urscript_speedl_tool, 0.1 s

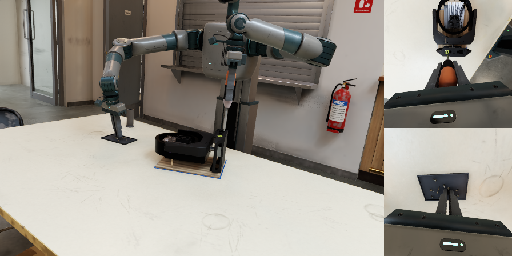R -327 453 1465, 15 97 18, -77 0 64, 7. L 151 173 1145, -1 100 1, 7 -1 100, 35. Base. Camera 475, 2 26 97, 100 -8 0

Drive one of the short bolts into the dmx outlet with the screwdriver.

speedl(in_tool([0.007, 0.005, 0.009, 0.00, 0.00, 0.00]), a=5) # right
rq_move(238) # right
speedl(in_tool([0.000, 0.000, 0.000, 0.00, 0.00, 0.00]), a=5) # left
rq_move(204) # left
set_base([0.000, 0.000, 0.00])
